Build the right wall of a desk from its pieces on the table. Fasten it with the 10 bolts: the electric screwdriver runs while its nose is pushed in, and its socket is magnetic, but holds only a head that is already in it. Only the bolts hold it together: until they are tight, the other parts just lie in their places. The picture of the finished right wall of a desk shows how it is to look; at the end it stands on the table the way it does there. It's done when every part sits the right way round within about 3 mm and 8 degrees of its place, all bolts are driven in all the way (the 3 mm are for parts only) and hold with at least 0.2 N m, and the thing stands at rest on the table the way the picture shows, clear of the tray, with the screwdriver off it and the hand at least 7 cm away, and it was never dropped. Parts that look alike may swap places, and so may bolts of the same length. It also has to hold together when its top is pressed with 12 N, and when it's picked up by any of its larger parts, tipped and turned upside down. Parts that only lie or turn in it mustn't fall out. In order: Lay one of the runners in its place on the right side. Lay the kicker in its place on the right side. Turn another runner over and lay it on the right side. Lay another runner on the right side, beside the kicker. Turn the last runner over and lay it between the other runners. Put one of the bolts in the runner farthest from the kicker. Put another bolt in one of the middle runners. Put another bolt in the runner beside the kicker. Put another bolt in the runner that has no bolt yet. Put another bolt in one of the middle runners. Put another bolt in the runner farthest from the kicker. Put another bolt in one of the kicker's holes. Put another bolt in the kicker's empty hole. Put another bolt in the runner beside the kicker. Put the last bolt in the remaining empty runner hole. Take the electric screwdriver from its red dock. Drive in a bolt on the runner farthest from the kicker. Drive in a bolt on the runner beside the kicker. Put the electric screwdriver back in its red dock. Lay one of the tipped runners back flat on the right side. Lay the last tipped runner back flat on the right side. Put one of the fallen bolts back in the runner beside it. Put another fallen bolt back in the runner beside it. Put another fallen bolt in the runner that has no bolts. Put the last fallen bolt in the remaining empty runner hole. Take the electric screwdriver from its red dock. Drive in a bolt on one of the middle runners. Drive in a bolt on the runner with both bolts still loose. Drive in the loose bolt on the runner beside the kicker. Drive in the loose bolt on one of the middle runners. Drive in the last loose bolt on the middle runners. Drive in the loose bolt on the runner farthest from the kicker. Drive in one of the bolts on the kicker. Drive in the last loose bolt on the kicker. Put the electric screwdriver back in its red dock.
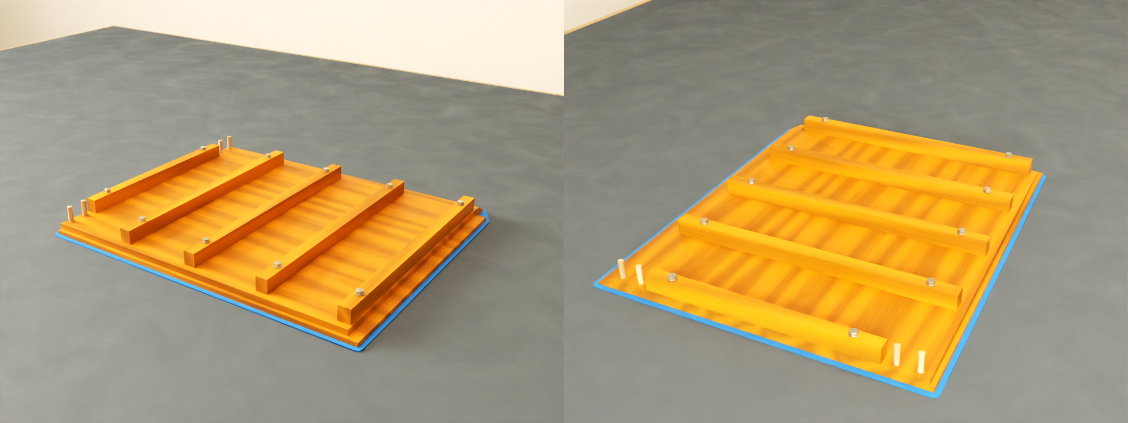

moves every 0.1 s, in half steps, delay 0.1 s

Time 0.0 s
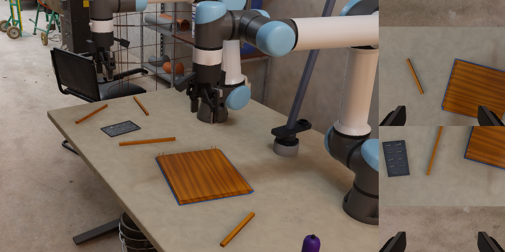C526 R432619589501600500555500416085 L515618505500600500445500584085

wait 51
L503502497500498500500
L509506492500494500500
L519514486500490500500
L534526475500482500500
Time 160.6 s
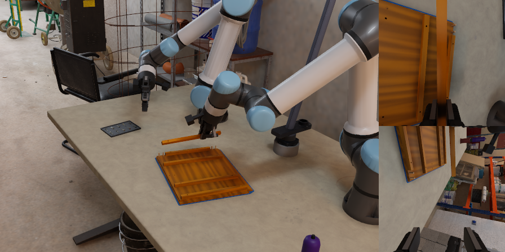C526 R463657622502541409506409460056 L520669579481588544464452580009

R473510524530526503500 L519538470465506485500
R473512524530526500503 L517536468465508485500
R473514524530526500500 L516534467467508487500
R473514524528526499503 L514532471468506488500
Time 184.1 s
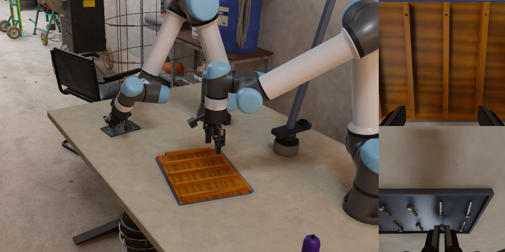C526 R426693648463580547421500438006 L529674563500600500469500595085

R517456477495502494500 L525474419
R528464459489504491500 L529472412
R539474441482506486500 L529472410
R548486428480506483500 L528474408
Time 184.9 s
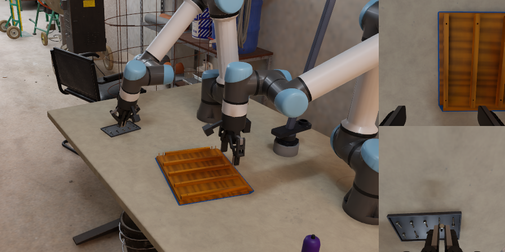C526 R441682627478592532418500443006 L540662527499600501469499595085

R553496418474508483500 L528476408
R556494413474506483500 L528476405
R555492411474506483500 L528472408
R553490413474506483500 L528468408
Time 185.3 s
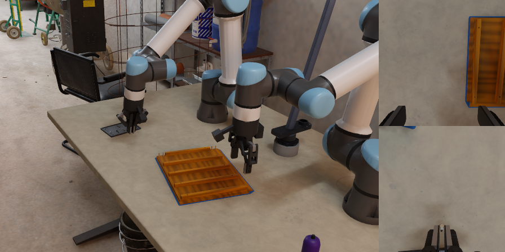C526 R452681609490598515415500447006 L545657506499600501469499595085

R555490414471508483500 L530468407
R555492417473508484500 L531472408
R555490414473506484500 L532474407
R555492414471506486500 L530474404
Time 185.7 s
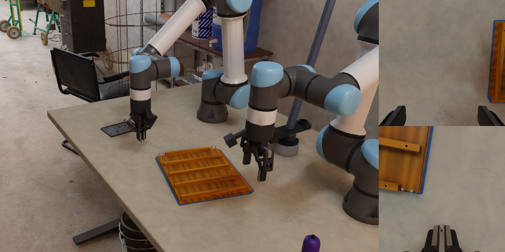C526 R464679590502600497412500452006 L552650487499600501469499595085

R556496413471506486500 L525474408
R556496413471506486500 L524472409
R553494415471508486500 L525472411
R553494415471508486500 L525470408
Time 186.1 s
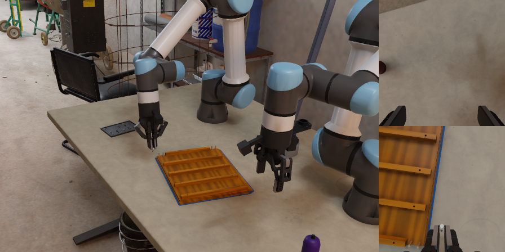C526 R476677572511597477410500456006 L558644466499600501469499595085

R553496415472506487500 L527470407
R555494417471506488500 L528470408
R555494417471508488500 L528472408
R555492417468508488500 L525474411
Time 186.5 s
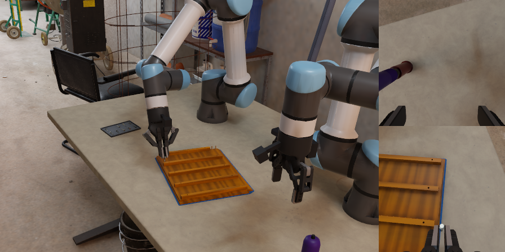C526 R488676553518589458408500461006 L563638446499600500469499595085

R555490417468506488500 L525474411
R554494420471506488500 L525472411
R548502428474506491500 L523476423
R540510440478504493500 L519482437
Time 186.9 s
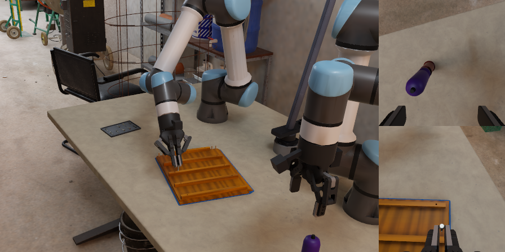C526 R499673535522577440406500466006 L569632426499600500469500595085

R528518456483504493500 L514488456
R517520474489502497500 L509492474
R508520488 L505496488
R500516497497500500500
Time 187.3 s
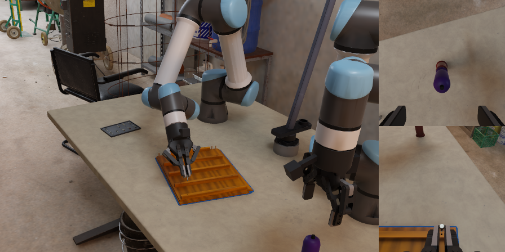C526 R506676525523569431405500469006 L572629416499600500469500595085

hold
hold
hold
hold
hold
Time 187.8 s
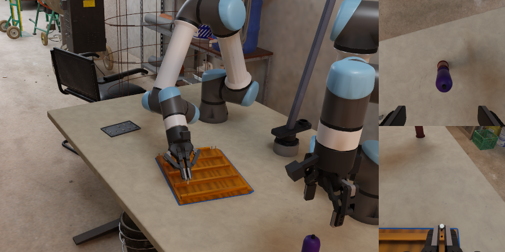C526 R506678525523568430405500469006 L572628416500600500469500595085

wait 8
R500506500
R501514499
R501524499
R500532500
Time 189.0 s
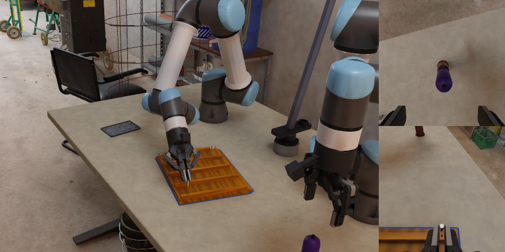C526 R506681525523568430405500469006 L572628416500600500469500595085

R499534501
R499532501
R500522500
R500516500
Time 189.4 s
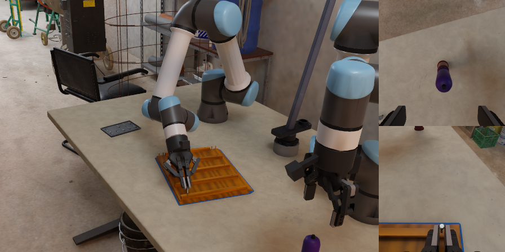C526 R506687525523568430405500469006 L572628416500600500469500595085

R500508500
R500504500
R500502500
hold
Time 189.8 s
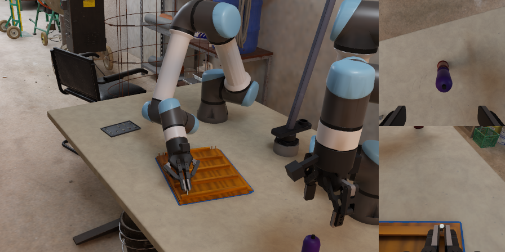C526 R506689525523568430405500469006 L572628416500600500469500595085

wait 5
R500504500
R500506500
R500506500
R500506500500500500515
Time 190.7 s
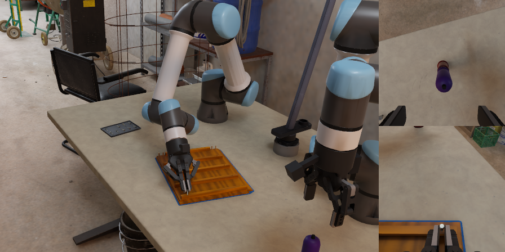C526 R506690525523568430405500469006 L572628416500600500469500595085

R500504500500500500507
hold
hold
hold
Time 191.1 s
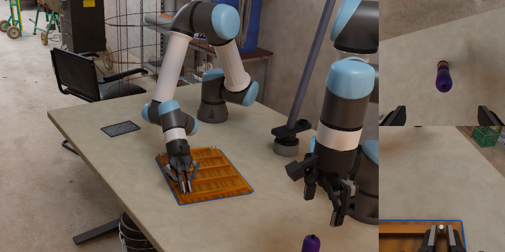C526 R506691525523568430405500469014 L572628416500600500469500595085

hold
hold
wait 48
R499496501
R500490503
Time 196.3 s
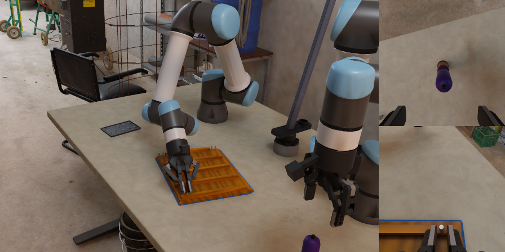C526 R506691525523568430405500469013 L572628416500600500469500595085

R500480506
R495468512
R489462523503500500500
R481464539507498502500
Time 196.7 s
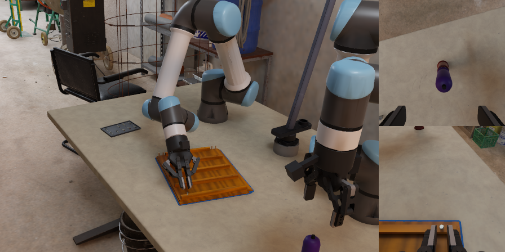C526 R505686527523568430405500469013 L572628416500600500469500595085

R470474556510496505500
R462486574512494505500
R457496584515494505500
R453500592518494505500
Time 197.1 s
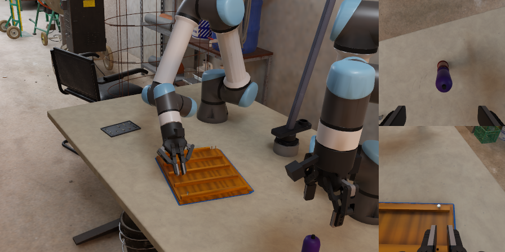C526 R499681538523572435406499466013 L572629416499600500469500595085

R453502592518494505500
R452502593518494505500
R452502593518494505500
R450504595518492508500
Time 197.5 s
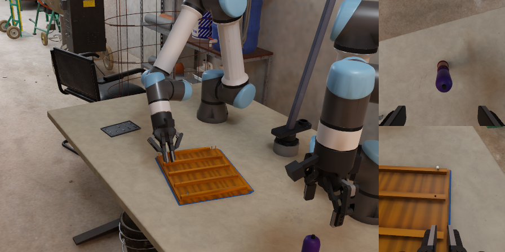C526 R489681558522580444407500463013 L572628416499600500469500595085

R449504593518492508500
R448504592519494507500
R448504592518494508500
R451504592518494508500
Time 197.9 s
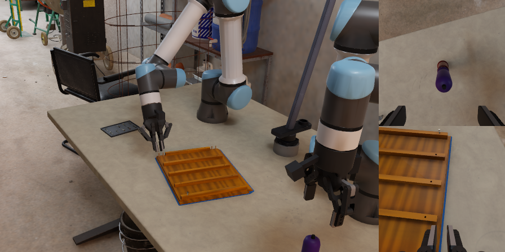C526 R479681579520587455409500458013 L572628416499600500469500595085

R452502593518494508500
R453500592518494508500
R452500593518494508500
R449500590518492508500
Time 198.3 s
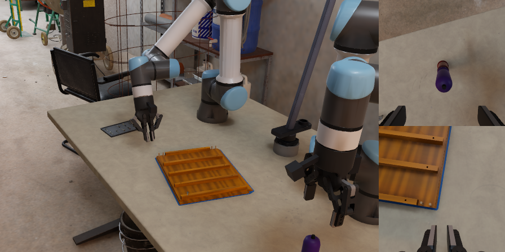C526 R469682599517592466411499454013 L572628416499600500469500595085

R448500589518492508500
R449500588518494508500
R451502589516494509500
R451504592516494509500
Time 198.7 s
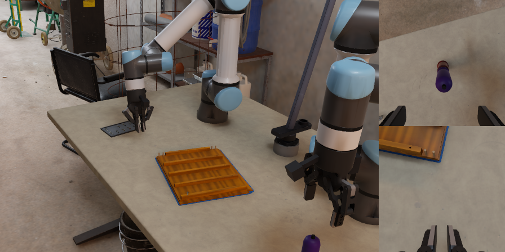C526 R458682618513596477414500450013 L572628416499600500469500595085

R450504595516494509500
R453502595516494509500
R453502595516494509500
R454502589516494509500
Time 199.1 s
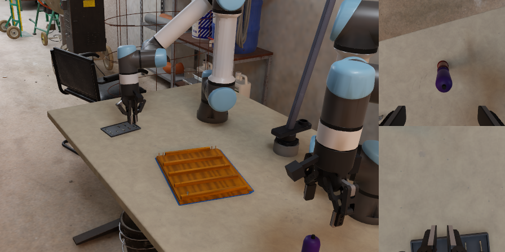C526 R448682639507599488416499446013 L572628416499600500469500595085

R456504580516496509500
R464510564512496508500
R473514545508496506500
R483516526507498505500
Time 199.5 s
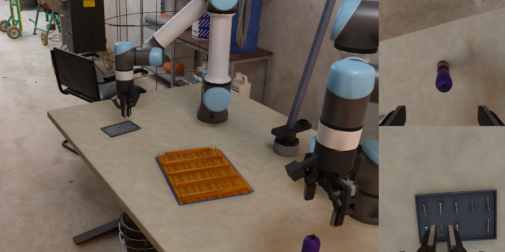C526 R439683656502600497418500443013 L572628416499600500469500595085

R489512512
hold
hold
hold
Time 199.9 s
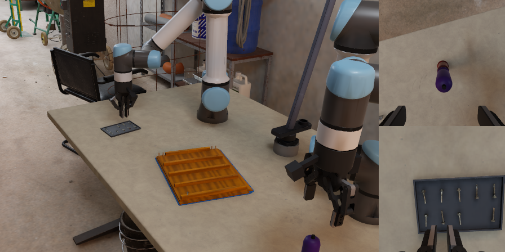C526 R437686659500600500419500442013 L572628416500600500469500595085

hold
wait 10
R501502499504500502500
R503504495508500506500
R508506491515500511500
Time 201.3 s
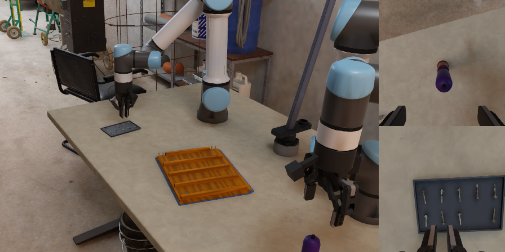C526 R437686659499600502419500442013 L572628416500600500469500595085

R512510487522500515500
R515512484524500518500
R514512482526500520500
R512512481529500520500
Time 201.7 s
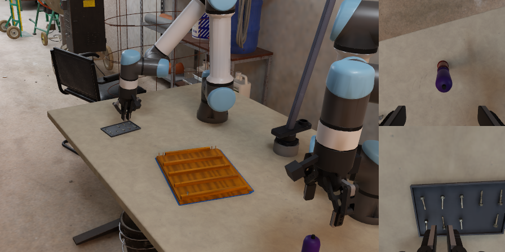C526 R440688656487598518419500442013 L572628416500600500469500595085

R512514481529500520500
R512514481529500520500
R512514484527500521500
R511514485524500518500
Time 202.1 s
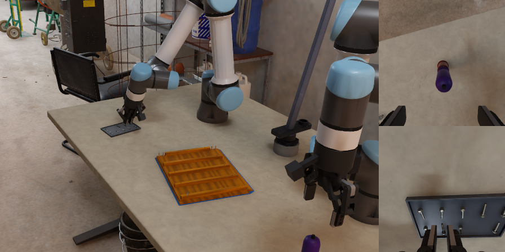C526 R442691652473589538419500442013 L572628416500600500469500595085

R509514486520500514500
R506514492514500509500
R503514497
R501512499501500501500
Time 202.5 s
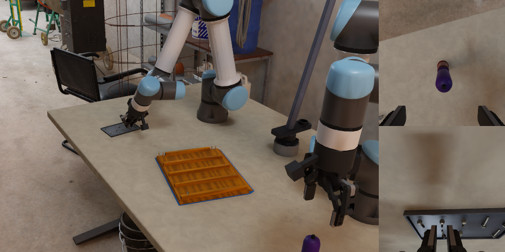C526 R444694650466580549419500442013 L572628416500600500469500595085

R501508499
hold
hold
R500502500500500500493
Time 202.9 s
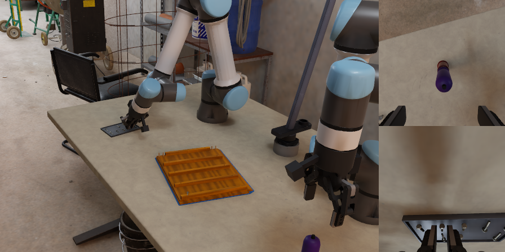C526 R444695650465580549419500442013 L572628416500600500469500595085

R500502500500500500493
R500502500500500500494
hold
hold
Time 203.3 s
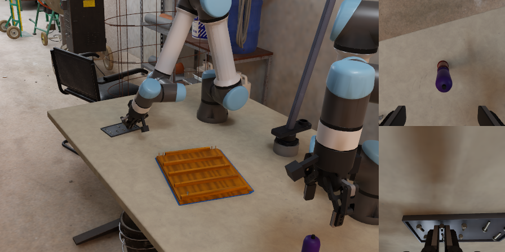C526 R444695650465580549419500442006 L572628416500600500469500595085

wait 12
R500498500
R499492501
R499478499499500499500
R502462496
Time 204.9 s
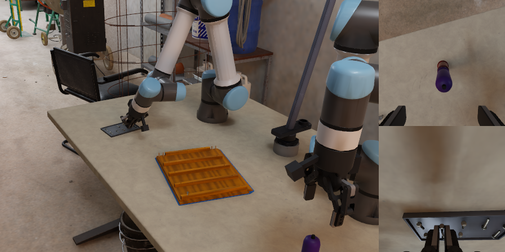C526 R444693650465580549419500442006 L572628416500600500469500595085

R508454488495500497500
R514456474491502492500
R522466456484504488500
R535478440476506482500
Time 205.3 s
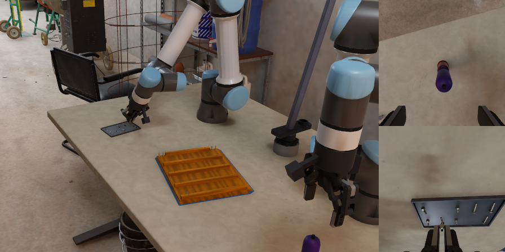C526 R446684645468583545418500443006 L572628416500600500469500595085

R542486430471508480500
R544490426470508478500
R546492422467508478500
R546492422466508480500
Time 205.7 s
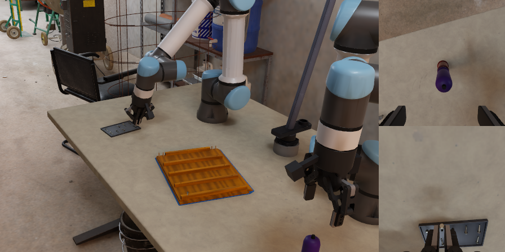C526 R455681630482594529415500447006 L572628416500600500469500595085

R547492421466508480500
R546494422466506480500
R544492423466506480500
R544492423466508480500
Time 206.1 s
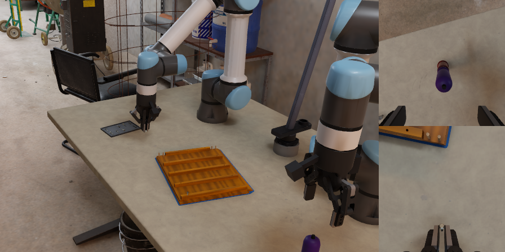C526 R465680613497600506412500452006 L572628416500600500469500595085

R544490420464508481500
R544490423463508482500
R544490423464508484500
R544490423464506484500
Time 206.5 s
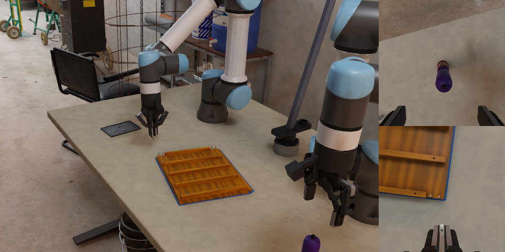C526 R475677596509598480409500458006 L572628416500600500469500595085

R543492422464506484500
R543492422464508484500
R544490420463508485500
R546490419463508485500
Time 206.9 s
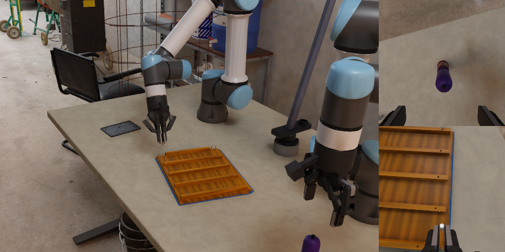C526 R484675579518588456407500463006 L572628416500600500469500595085

R543494422464506487500
R538500431465506488500
R530510447472506490500
R521518463481504493500
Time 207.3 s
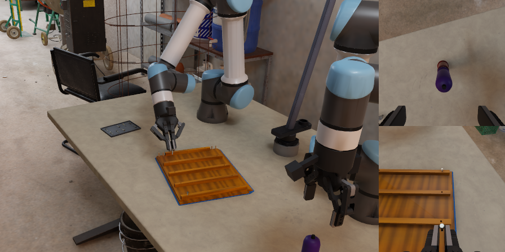C526 R493674563522574436405500468006 L572628416500600500469500595085

R513522478488502495500
R505520490493500498500
R500516497
R500508500
